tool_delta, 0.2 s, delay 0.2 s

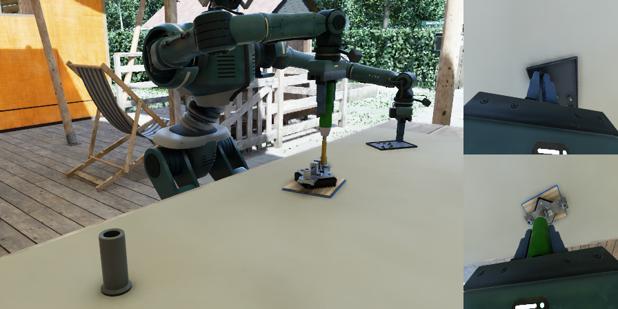R 238 172 1072, 0 100 -1, -67 0 -74, 31. L 618 359 1521, -1 100 0, -20 0 -98, 7. Base. Camera 379, 0 26 96, 100 1 0

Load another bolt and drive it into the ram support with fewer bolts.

R502497500500500500469 L501499504500500500501 B500500500
